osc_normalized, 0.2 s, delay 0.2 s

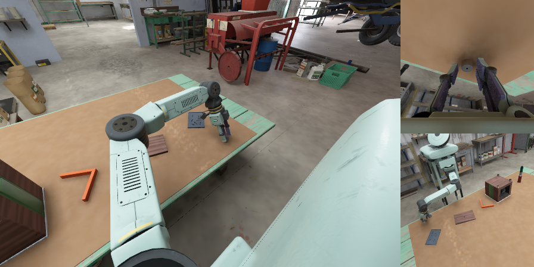R 558 -497 35, -32 -18 -93, 49 -87 0, 38. Base. Head -40 43. Camera 220 -53 554, 56 -47 -68, -64 -77 0

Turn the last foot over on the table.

[-0.001, 0.000, -0.030, 0.000, 0.000, 0.000, 0.36, 0.000, 0.000, 0.000, 0.000, 0.000]
